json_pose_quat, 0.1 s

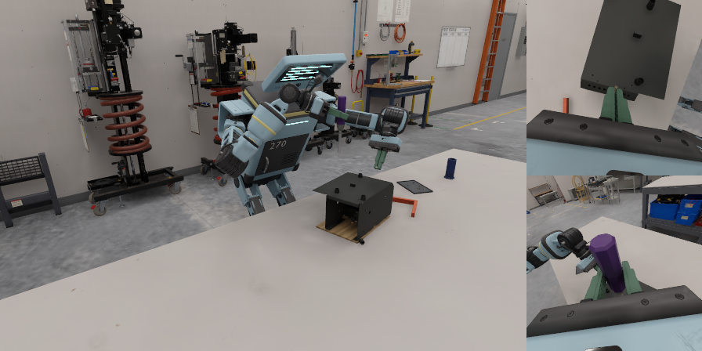R 545 -73 417, 53 76 -38, 82 -57 0, 28. L 573 105 196, 14 -51 -85, -96 -27 0, 2. Base. Camera 1352 -924 624, -79 50 -35, 54 84 -4
{"right": {"position": [0.545, -0.073, 0.417], "rotation": [0.258, -0.736, -0.384, -0.495], "gripper": 0.028}, "left": {"position": [0.573, 0.105, 0.196], "rotation": [0.165, 0.766, -0.582, 0.217], "gripper": 0.002}, "base": [0.000, 0.000, 0.000]}

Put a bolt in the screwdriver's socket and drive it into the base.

{"right": {"position": [0.537, -0.022, 0.418], "rotation": [0.260, -0.735, -0.384, -0.495], "gripper": 0.000}, "left": {"position": [0.553, 0.113, 0.205], "rotation": [0.246, 0.725, -0.565, 0.308], "gripper": 0.003}}
